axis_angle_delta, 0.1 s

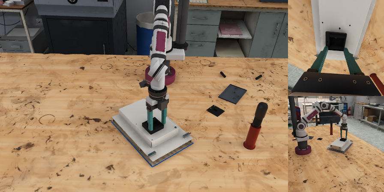R 491 -21 95, 3 2 -100, -60 80 0, 54. Camera 1276 -46 815, -80 -3 -60, -4 100 0

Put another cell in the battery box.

position: 0.0 0.0 0.0
